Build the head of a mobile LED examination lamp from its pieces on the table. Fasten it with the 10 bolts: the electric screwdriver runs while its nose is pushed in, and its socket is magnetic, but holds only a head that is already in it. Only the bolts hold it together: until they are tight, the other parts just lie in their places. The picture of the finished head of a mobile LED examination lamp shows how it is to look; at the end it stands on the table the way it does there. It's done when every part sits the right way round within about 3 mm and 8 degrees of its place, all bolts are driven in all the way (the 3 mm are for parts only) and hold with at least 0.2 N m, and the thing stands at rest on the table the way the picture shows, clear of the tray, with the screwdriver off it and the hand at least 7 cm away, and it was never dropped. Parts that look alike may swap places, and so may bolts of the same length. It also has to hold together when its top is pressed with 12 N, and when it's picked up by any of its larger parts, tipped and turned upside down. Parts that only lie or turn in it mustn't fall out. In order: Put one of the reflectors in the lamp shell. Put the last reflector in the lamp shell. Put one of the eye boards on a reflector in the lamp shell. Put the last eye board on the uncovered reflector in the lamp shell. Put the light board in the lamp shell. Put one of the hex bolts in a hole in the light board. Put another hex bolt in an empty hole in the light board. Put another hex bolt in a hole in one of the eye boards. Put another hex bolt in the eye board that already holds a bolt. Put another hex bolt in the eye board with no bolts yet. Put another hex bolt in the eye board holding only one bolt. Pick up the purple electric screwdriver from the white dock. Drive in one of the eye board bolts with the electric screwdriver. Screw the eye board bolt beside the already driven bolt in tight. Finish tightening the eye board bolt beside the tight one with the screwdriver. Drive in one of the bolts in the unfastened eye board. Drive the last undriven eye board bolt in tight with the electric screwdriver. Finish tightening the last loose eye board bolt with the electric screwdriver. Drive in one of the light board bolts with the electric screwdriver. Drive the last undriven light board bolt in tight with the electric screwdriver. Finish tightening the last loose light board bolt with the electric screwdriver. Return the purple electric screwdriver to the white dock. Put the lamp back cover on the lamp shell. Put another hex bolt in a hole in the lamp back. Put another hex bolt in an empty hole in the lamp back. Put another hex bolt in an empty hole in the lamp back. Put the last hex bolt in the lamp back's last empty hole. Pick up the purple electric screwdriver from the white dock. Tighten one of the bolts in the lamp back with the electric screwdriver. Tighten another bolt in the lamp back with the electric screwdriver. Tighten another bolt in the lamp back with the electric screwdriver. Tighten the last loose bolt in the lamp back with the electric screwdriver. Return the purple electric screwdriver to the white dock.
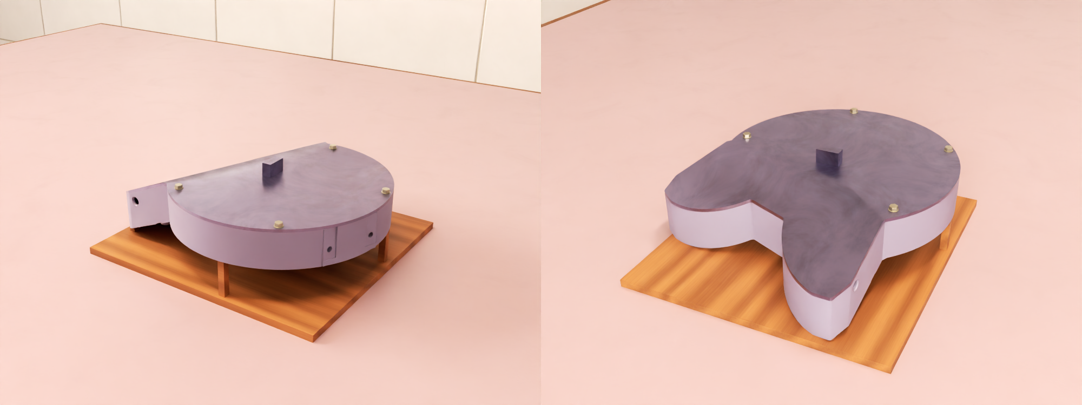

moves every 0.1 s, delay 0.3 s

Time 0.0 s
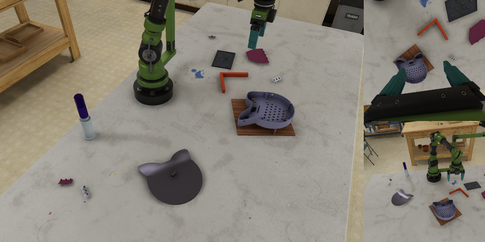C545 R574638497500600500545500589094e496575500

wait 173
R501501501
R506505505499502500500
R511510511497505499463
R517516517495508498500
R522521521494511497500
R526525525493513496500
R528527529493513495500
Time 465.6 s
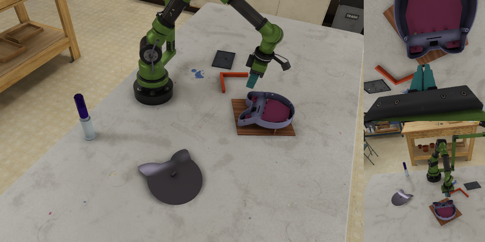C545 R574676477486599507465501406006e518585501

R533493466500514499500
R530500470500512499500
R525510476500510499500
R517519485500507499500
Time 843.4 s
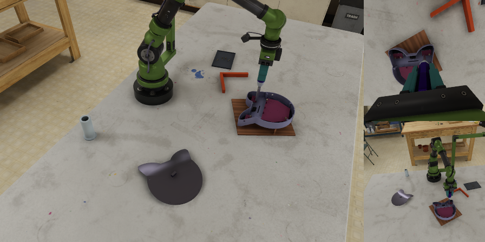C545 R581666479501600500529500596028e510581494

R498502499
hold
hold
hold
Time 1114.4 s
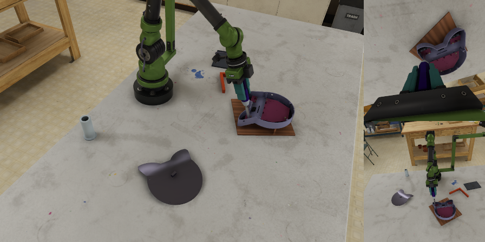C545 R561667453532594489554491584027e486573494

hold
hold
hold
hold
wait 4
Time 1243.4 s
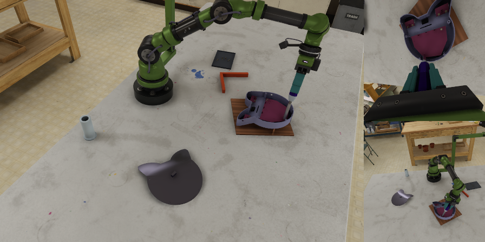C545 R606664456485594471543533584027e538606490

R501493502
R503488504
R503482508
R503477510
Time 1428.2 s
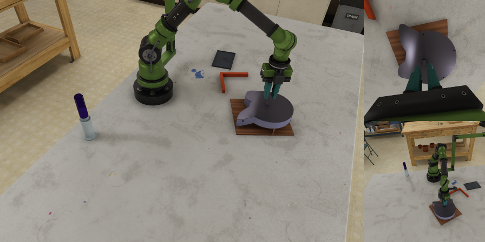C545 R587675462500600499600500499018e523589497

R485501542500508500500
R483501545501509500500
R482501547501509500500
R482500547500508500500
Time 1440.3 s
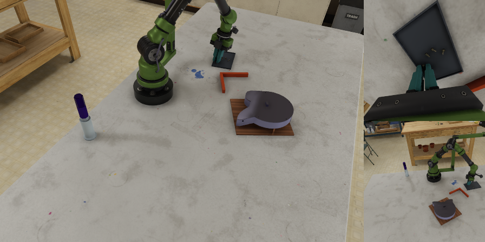C545 R549702563486599500581511442007e519590524

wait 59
R500494500
R501485499
R502474497
R502467494500499499500
R505470483500497496500
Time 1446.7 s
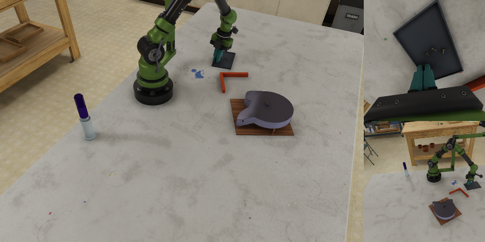C545 R549702563486599500581511442006e519589524

R509478468500496493500
R514488458500495493500
R516497454500494494500
R516500454500494496500
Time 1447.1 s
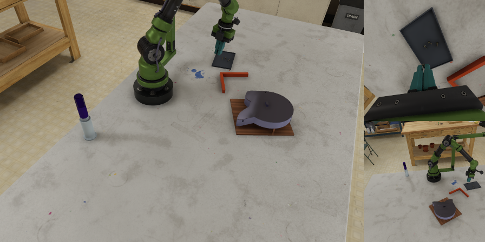C545 R550689559489599500582509444006e511583519

R516499454499494498500
R517499453498494500500
R517501454496494501500
R514509461496494501500
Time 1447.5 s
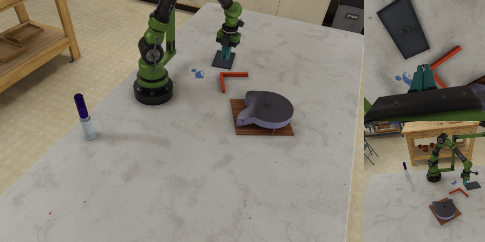C545 R557686539498600500587502451006e506579510

R511519470496496501500
R507525481497498501500
R503527491e519510497
R501524497
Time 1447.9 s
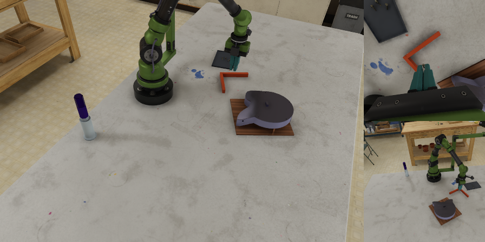C545 R563686522498600496591500458006e508579506

R500519500
R500511500
R500504500
hold
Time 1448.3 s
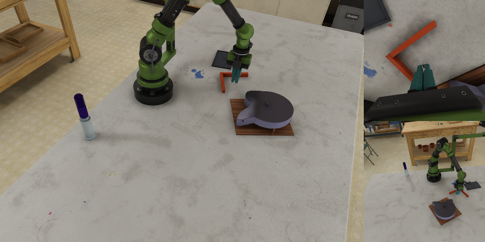C545 R565697515497600493592500461006e517584504

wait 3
R500500500
hold
hold
R500502500
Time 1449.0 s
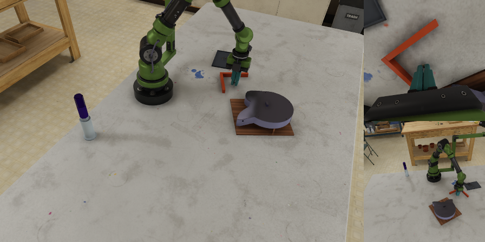C545 R565701515497600493592500461006e518585505

R500504500
R500504500
R500503501
R500503501
R500502500
R500502499
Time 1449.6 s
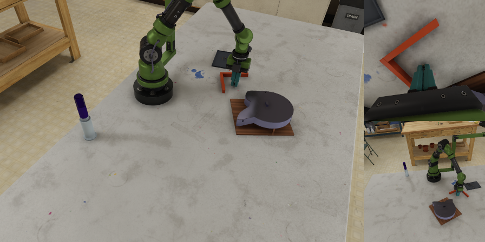C545 R565703515497600493592500461006e519586505

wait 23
R500501500500500500507
hold
hold
hold
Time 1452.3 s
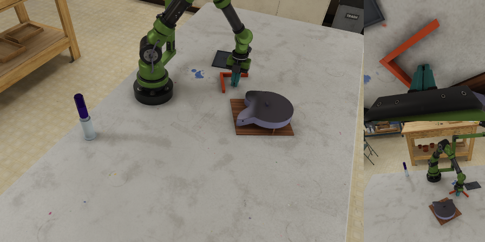C545 R565703515497600493592500461006e519586505

hold
hold
hold
hold
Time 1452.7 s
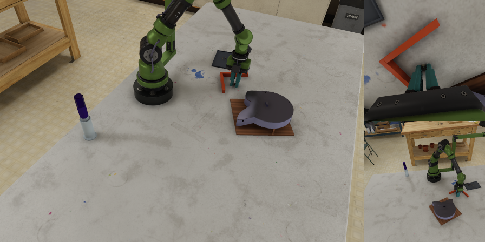C545 R565703515497600493592500461013e520586505

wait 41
R500495500
R499488500
R500480501499499500500
R501475502497499501500
R502472505494498502500
R502471507491496504500
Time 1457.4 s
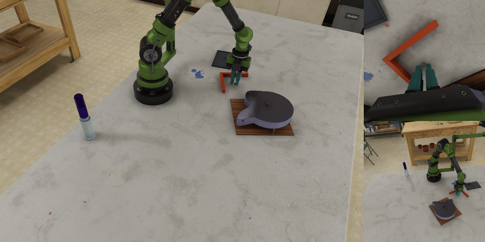C545 R565701515497600493592500461013e518585505

R503481507492496504500
R502499504494498502500
R501511502497499501500
R501514500
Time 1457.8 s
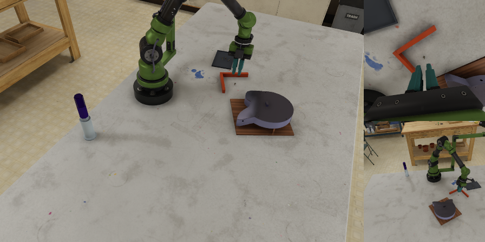C545 R566688517494598483594500465013e513582507

R500510500
R499504500
R500501500
hold
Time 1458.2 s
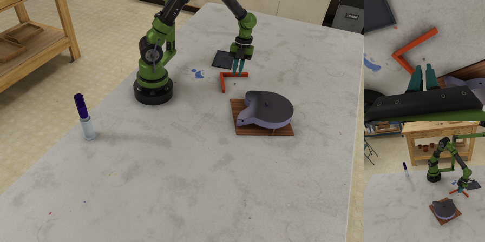C545 R567692518492597479594500466013e516584510

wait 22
R500500500499500500500
R500502499494500502500
R500505498488500504500
R500507498484500505500
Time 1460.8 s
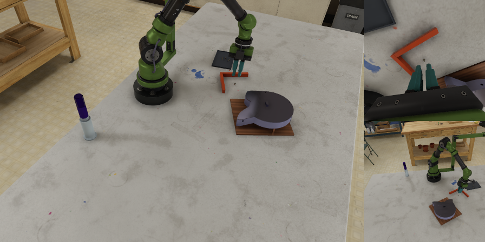C545 R567692518493597479594500466013e516584510

R500507499483500505500
R499509498484500506500
R499511497486500505500
R499513497491500503500
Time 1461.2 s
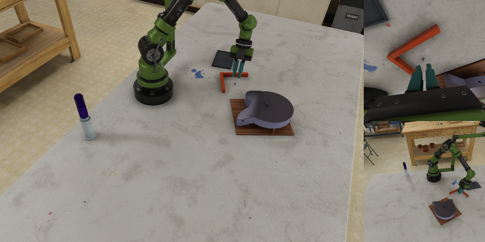C545 R566694517487591461594500466013e521588516

R498513496496500501500
R498510497
R499506499
R500504499
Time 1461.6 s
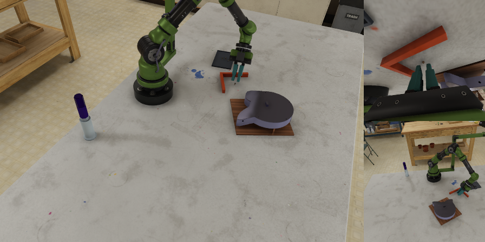C545 R566699516481582446594500466013e527596524

R500503498
hold
hold
hold
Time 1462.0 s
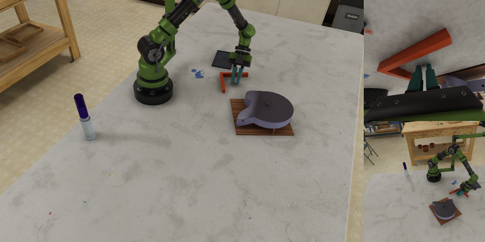C545 R566702516481582446594500466013e528598525

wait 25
R500500498
hold
R500500499500500500500
R500500500500500500493
hold
hold
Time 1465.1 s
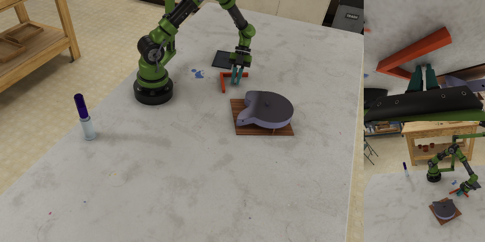C545 R566702515481582446594500466013e528598525

hold
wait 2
R500500500500500500497
hold
hold
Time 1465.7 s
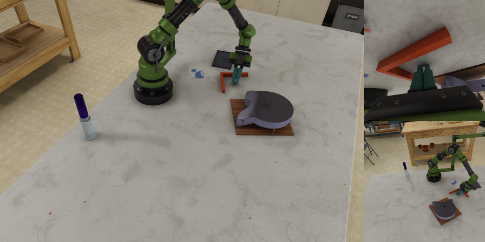C545 R566702515481582446594500466006e528598525

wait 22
R500497500
R500489500
R499480500502500500500
R499473499506499500500
R499472497510499499500
